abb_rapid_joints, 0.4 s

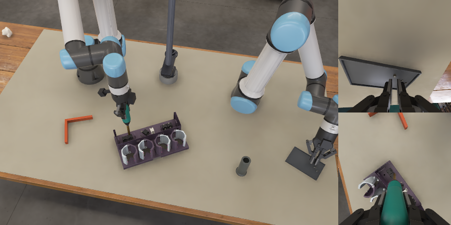R joints 25 -3 113 111 89 -60, 412 -103 973, -1 3 -100, -100 8 1, 36. L joints -80 9 140 149 59 -91, 379 733 796, 50 -10 -86, 20 98 0, 10. Camera 1122 219 2011, -58 -11 -81, -19 98 0
T_ROB_R: MoveAbsJ [24.9,-2.5,112.8,111.0,88.7,-60.4], vmax, fine, tool0;
T_ROB_R: g_MoveTo 35.7;
T_ROB_L: MoveAbsJ [-79.5,9.4,140.3,149.0,59.1,-91.4], vmax, fine, tool0;
T_ROB_L: g_MoveTo 10.0;

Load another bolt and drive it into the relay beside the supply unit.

T_ROB_R: MoveAbsJ [24.6,-2.6,112.8,110.9,88.7,-60.6], vmax, fine, tool0;
T_ROB_R: g_MoveTo 26.3;
T_ROB_L: MoveAbsJ [-80.0,10.6,140.6,150.1,58.2,-91.9], vmax, fine, tool0;
T_ROB_L: g_MoveTo 13.0;
